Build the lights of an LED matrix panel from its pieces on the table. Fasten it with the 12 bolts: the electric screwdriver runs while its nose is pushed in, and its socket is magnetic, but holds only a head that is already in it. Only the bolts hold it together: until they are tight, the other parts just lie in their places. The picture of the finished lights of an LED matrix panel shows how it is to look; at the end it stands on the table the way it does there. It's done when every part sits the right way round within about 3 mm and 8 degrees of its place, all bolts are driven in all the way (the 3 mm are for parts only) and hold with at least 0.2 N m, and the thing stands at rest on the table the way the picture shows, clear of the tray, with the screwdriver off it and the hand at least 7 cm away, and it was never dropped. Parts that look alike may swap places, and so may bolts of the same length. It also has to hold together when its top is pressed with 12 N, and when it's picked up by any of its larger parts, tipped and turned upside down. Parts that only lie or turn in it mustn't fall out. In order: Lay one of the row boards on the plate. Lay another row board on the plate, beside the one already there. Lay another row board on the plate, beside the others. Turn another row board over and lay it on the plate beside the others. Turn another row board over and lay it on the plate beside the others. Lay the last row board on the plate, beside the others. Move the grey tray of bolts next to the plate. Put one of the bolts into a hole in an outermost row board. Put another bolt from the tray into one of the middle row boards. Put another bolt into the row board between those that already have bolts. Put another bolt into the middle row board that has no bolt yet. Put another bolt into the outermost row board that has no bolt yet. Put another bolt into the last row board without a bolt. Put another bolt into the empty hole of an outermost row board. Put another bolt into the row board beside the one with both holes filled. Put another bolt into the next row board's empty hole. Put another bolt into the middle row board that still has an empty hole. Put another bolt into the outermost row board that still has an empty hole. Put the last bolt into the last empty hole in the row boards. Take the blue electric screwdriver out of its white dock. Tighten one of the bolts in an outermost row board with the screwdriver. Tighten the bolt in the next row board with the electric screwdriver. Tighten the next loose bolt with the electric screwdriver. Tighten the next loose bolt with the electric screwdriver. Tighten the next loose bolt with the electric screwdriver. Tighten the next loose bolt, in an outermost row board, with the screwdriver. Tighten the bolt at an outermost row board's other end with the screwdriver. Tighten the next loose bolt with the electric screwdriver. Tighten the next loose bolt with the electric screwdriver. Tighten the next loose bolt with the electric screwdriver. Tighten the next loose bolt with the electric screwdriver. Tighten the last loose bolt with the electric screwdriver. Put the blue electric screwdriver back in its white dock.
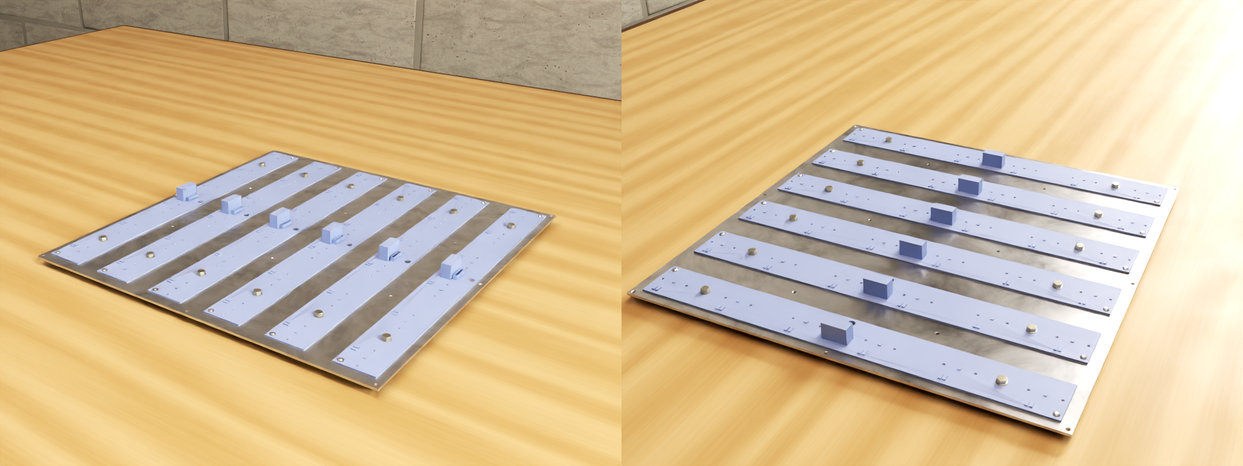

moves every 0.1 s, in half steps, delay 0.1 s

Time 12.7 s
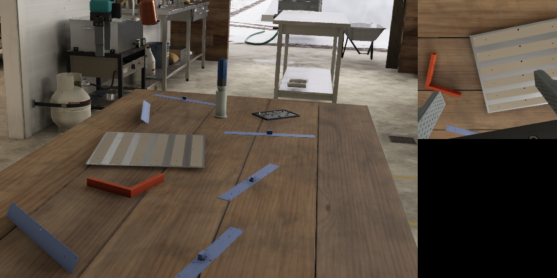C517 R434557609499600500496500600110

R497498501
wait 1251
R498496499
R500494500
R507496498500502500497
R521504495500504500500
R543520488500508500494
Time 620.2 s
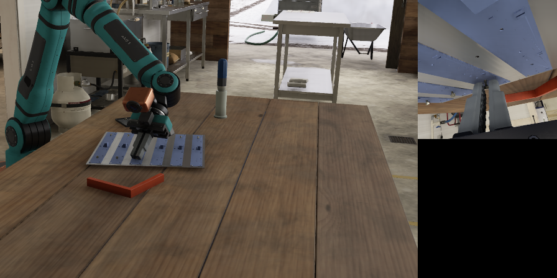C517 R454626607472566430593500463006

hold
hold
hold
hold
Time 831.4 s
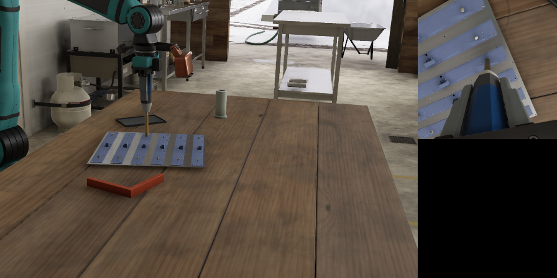C517 R455598662500600501522499598031

hold
R497508501
hold
R497508501
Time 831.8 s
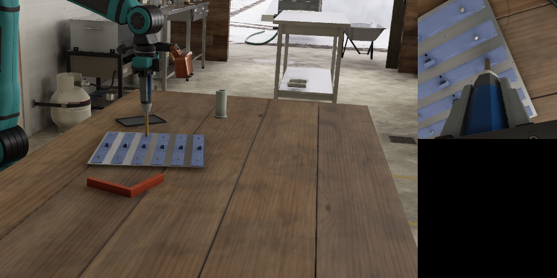C517 R455598662500600501522499598031

hold
hold
hold
hold
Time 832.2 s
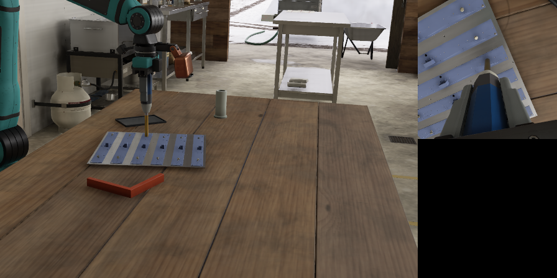C517 R455598662500600501522499598031

hold
hold
hold
hold
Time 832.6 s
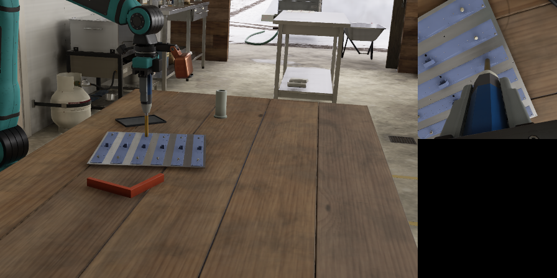C517 R455599662500600501522499598031

hold
hold
hold
hold
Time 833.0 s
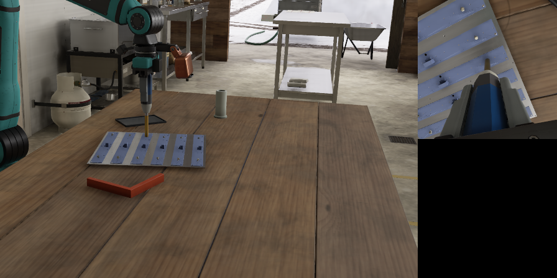C517 R455599662500600501521499598031

hold
hold
hold
hold
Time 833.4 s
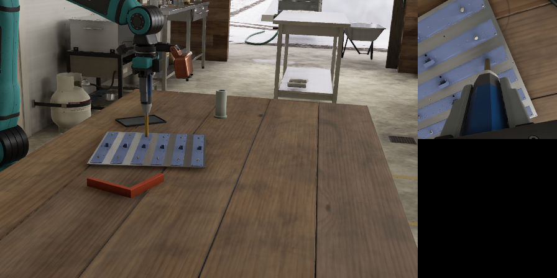C517 R455599662500600501522499598031

hold
hold
hold
hold
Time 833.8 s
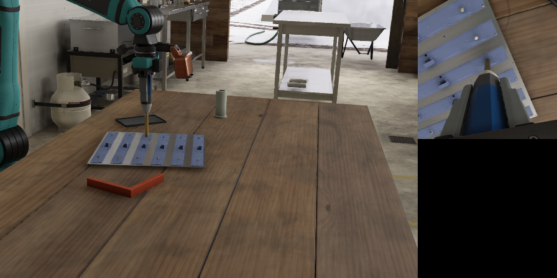C517 R455599662500600501522499598031

hold
hold
hold
hold
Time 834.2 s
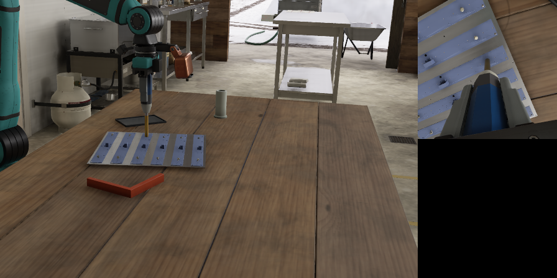C517 R455599662500600501522499598031

hold
hold
hold
R497502501
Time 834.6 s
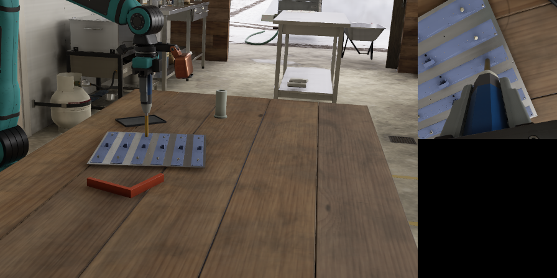C517 R455599662500600501522499598031

R497498501
R498496499
R496494499
R496494494504500501500
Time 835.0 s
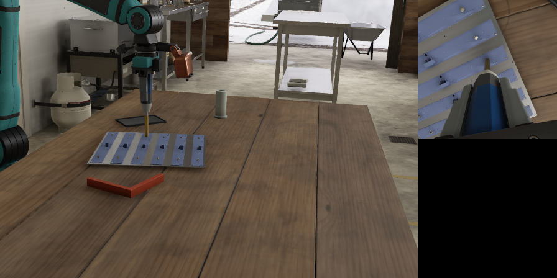C517 R455598662500600501522499598031

R495496485509500499500
R494498476516500497500
R492498465523500496500
R489500460528500493500
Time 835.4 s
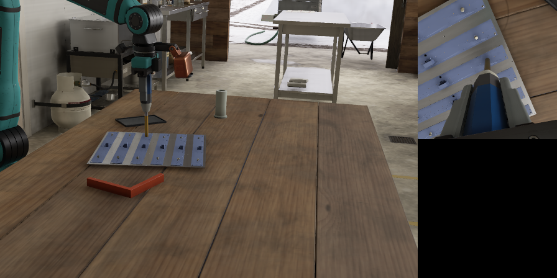C517 R455598661501600505522495597031

R490500458531502492500
R489500460531502492500
R491502462529500491500
R491502467526500493500
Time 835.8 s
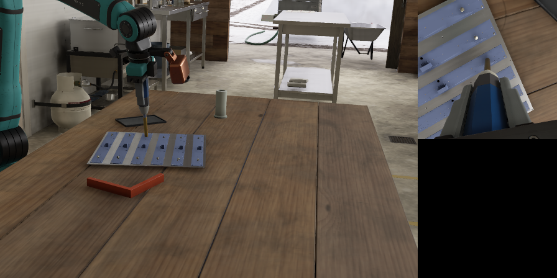C517 R454598655505596526522473594031

R493500474522500493500
R494494483515500495500
R496488494
R495480502501500498500
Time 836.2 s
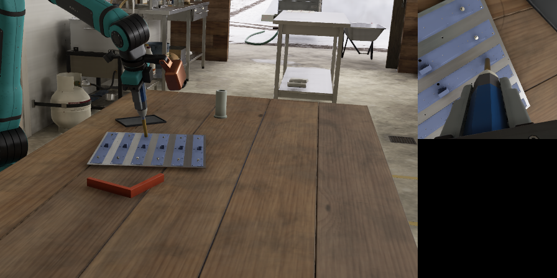C517 R453599650508592539521460589031

R495476507497500501500
R492472510490500503500
R487472517483500504500
R480474525474500505500
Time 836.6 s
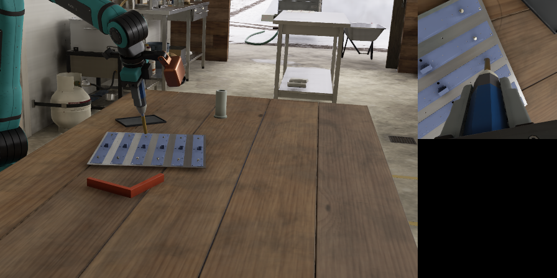C517 R452597650508592539521460590031

R475478533468500505500
R471482538463500508500
R471486538463500508500
R471490538463500508500
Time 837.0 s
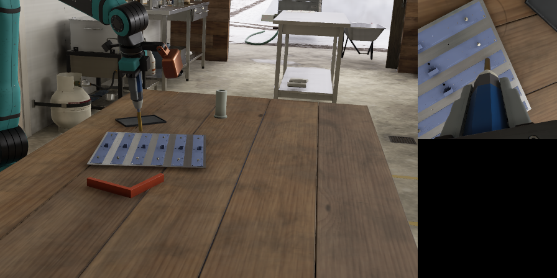C517 R449594655505597524522476595031

R476490536467500507500
R481492529474500505500
R487492519483500504500
R492494510
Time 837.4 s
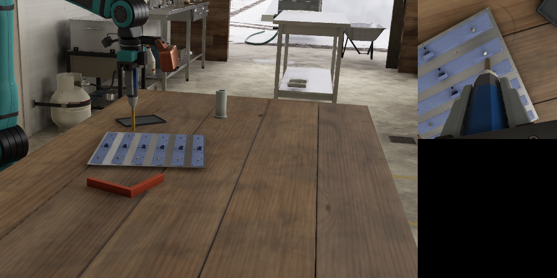C517 R445593660500600505522495597031

R496494505496500500500
hold
hold
hold
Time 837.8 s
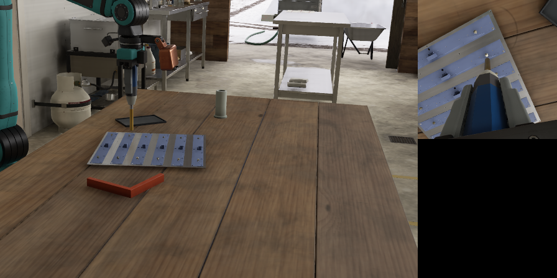C517 R444593661499600501522499597031

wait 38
R499498502499500502500
R503500503497500507500
R509504505495500513500
R514506509496500518500
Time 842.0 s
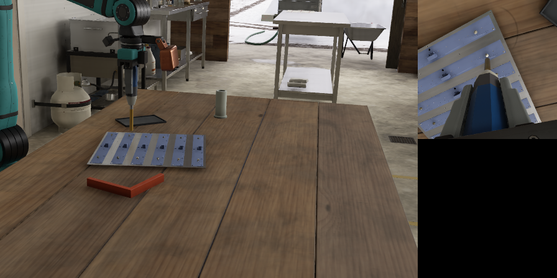C517 R444593661497600500522500597031

R514508509495500519500
R513508511495500519500
R512508509496500518500
R506508507
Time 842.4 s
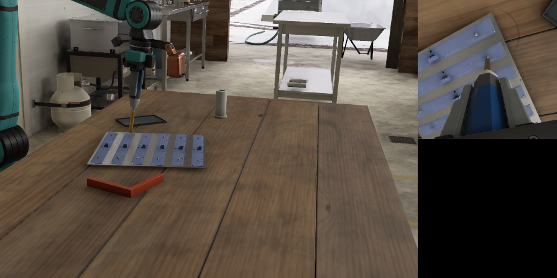C517 R447595663487599497522506597031

R502508505
R499506504499500502500
R497504501
hold
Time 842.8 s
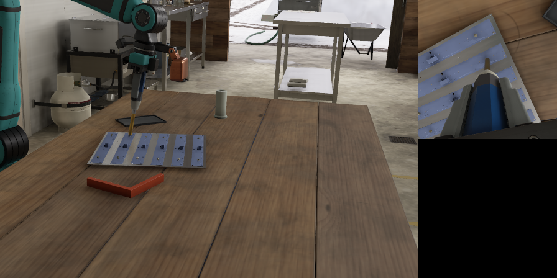C517 R448597663483598496522507597031

R496502500
hold
R493500502
R493500502
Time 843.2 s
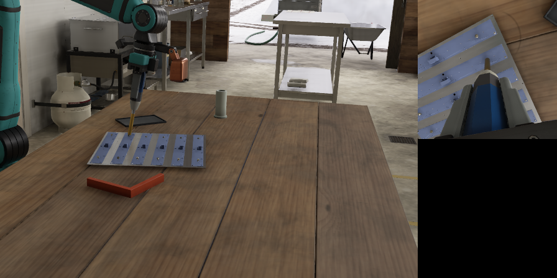C517 R447597663482598496522508597031

hold
R493500502
R491498501
R487498500502500494500
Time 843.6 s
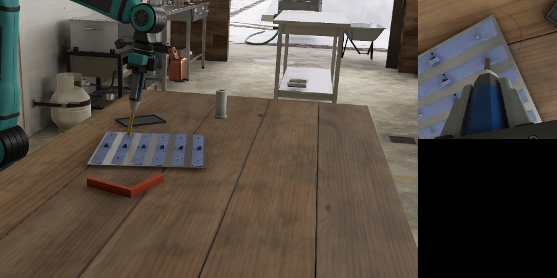C517 R447597663483598496522508597031

R482496497504500489500
R478496496506500483500
R477496498507500481500
R477498498505500481500
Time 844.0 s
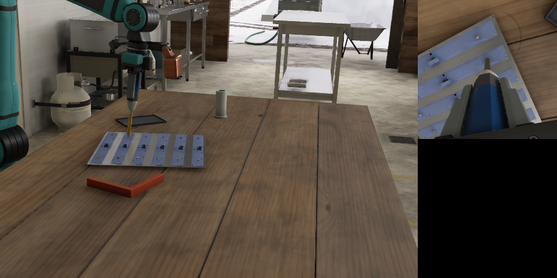C517 R444597662490599498522504597031

R479498499504500482500
R485498499
hold
hold
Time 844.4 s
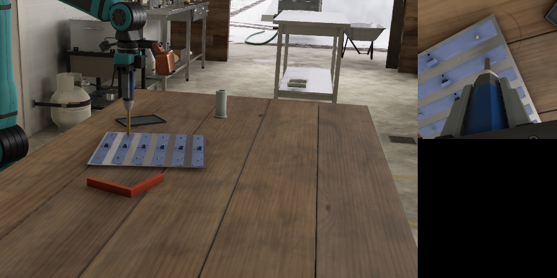C517 R442596662499600500522501598031

hold
hold
hold
hold
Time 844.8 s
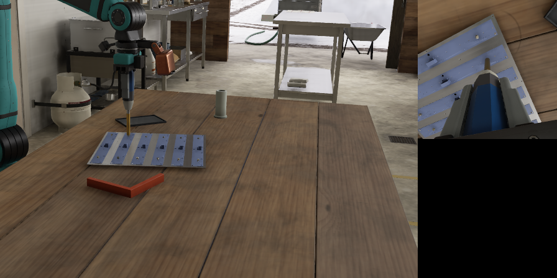C517 R442596661499600500522500598031

hold
hold
hold
hold
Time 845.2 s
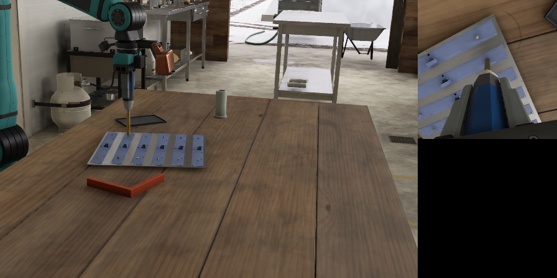C517 R442596661499600500522500598031

hold
R497500501
R497504501
R497506501
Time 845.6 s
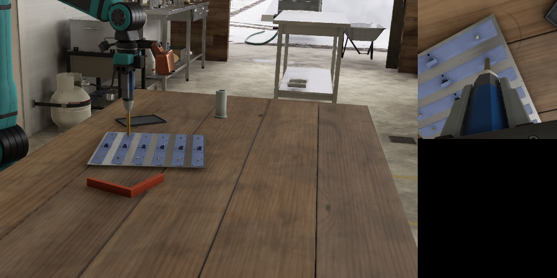C517 R442596661500600500522500598031

R497506501
hold
R499504504
R501504503500500500500
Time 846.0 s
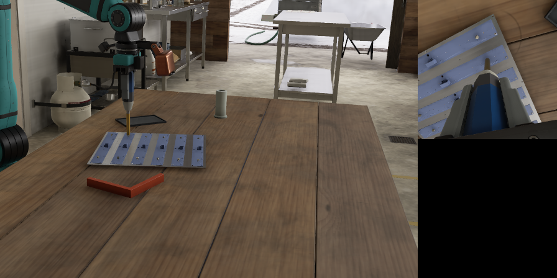C517 R442597661500600500522500598031

hold
hold
R498504499
R498502499
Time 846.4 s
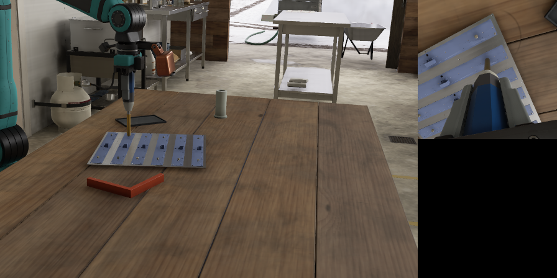C517 R442597662499600500522500598031

R497500501
R499498502
R499496502
R499494502
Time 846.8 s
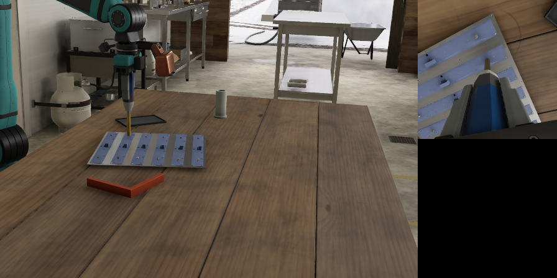C517 R442597661500600501522499598031

R499494502500500500500
R497494501
hold
hold
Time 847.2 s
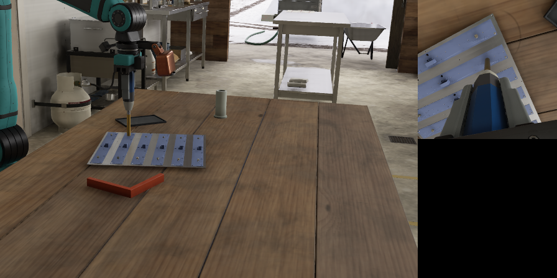C517 R442597661499600501522499598031

hold
hold
hold
hold
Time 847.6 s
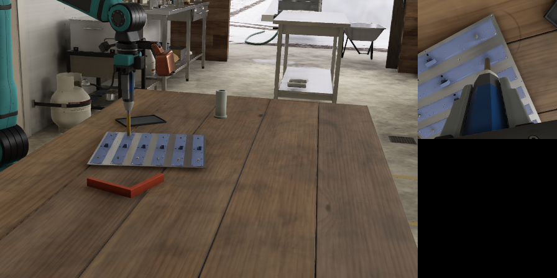C517 R442597661500600501522499598031

hold
hold
hold
R499494502
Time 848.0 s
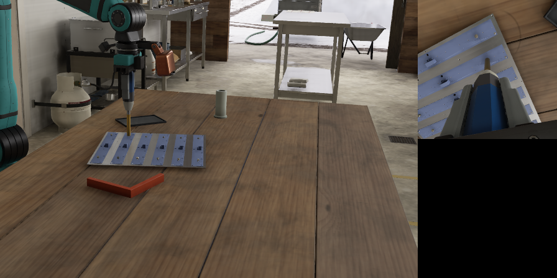C517 R442597661500600501522499598031

hold
hold
hold
hold
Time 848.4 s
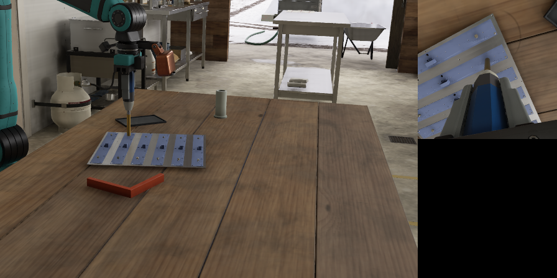C517 R442597661499600501522499598031

hold
hold
hold
hold
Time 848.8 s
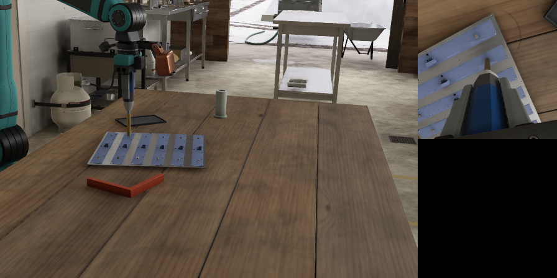C517 R442597661499600501522499598031

hold
hold
hold
hold
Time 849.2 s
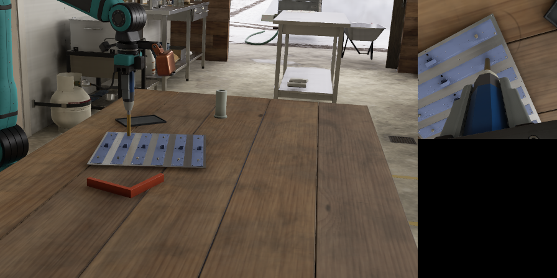C517 R442597661499600501522499598031

hold
hold
hold
hold
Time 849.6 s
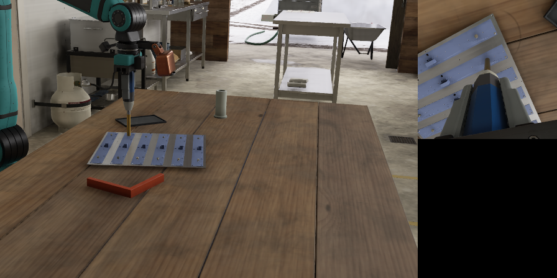C517 R442597661499600501522499598031

hold
hold
hold
hold
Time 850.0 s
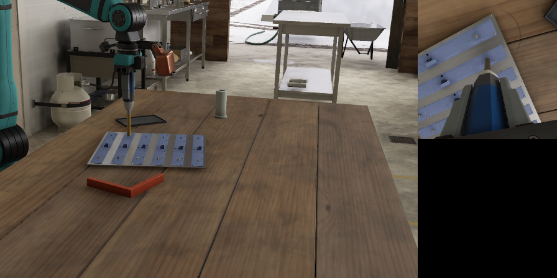C517 R442597661499600501522499598031

hold
hold
hold
hold
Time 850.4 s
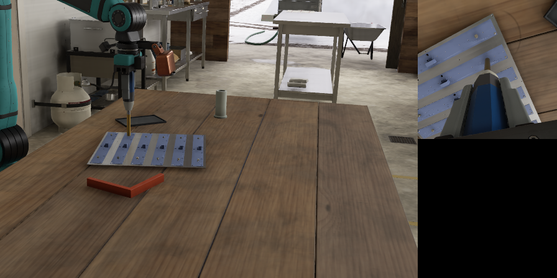C517 R442597661499600501522499598031

hold
hold
hold
hold
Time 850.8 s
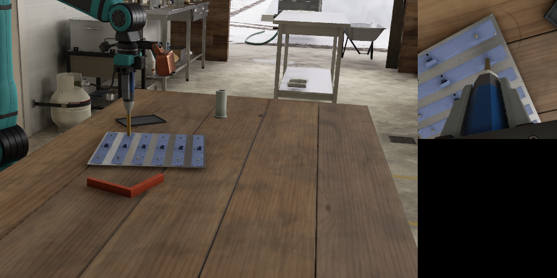C517 R442597661499600501522499598031

hold
hold
hold
hold
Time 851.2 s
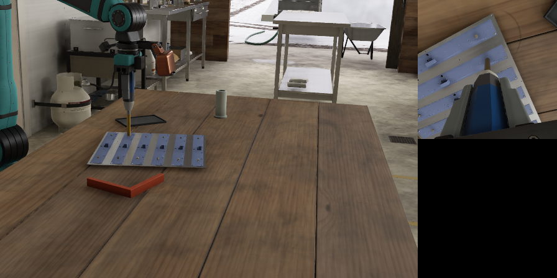C517 R442597661499600501522499598031

hold
hold
hold
hold
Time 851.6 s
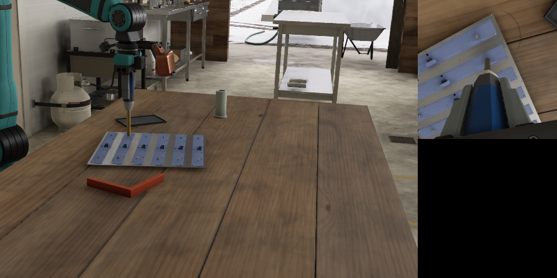C517 R442597661499600501522499598031

hold
hold
hold
R497496503
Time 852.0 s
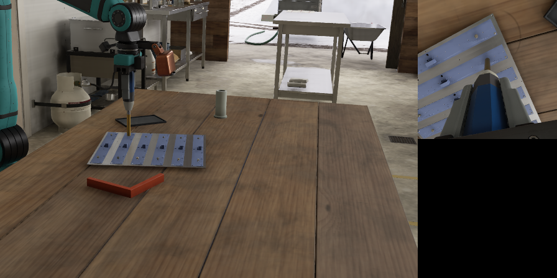C517 R442597661499600501522499598031

R495500502
R495502502
R497504503
hold
